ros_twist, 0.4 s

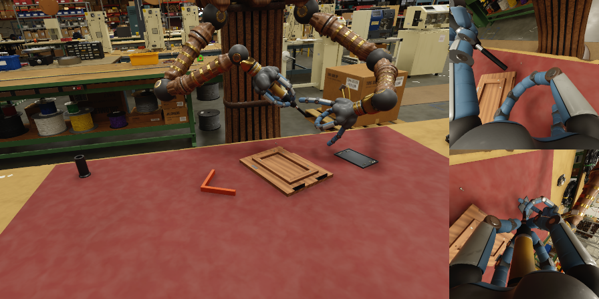R 511 -6 243, 20 71 -68, 80 28 53, 25, tips 0 -23 179, 22 -3 178, 2 22 178, -21 4 178. L 542 113 136, -66 -57 -49, -74 61 27, 0, tips 0 7 162, 124 0 173, 0 -7 162, -124 0 173. Base. Camera 1595 -454 589, -89 13 -44, 17 98 -5

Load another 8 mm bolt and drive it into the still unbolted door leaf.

right_twist: {linear: {x: 0.002, y: -0.109, z: 0.000}, angular: {x: -0.15, y: 0.01, z: 0.03}}
right_gripper: {position: 0.010}
right_thumb: {thumb_x: 0.000, thumb_y: 0.000, thumb_z: 0.000}
right_index: {index_x: 0.000, index_y: 0.000, index_z: 0.000}
right_middle: {middle_x: -0.002, middle_y: 0.002, middle_z: 0.000}
right_ring: {ring_x: 0.000, ring_y: 0.000, ring_z: 0.000}
left_twist: {linear: {x: 0.013, y: 0.055, z: 0.015}, angular: {x: 0.00, y: 0.00, z: 0.00}}
left_gripper: {position: 0.000}
left_thumb: {thumb_x: 0.000, thumb_y: 0.000, thumb_z: 0.000}
left_index: {index_x: 0.000, index_y: 0.000, index_z: 0.000}
left_middle: {middle_x: 0.000, middle_y: 0.000, middle_z: 0.000}
left_ring: {ring_x: 0.000, ring_y: 0.000, ring_z: 0.000}
cmd_vel: {linear: {x: 0.000, y: 0.000}, angular: {z: 0.000}}
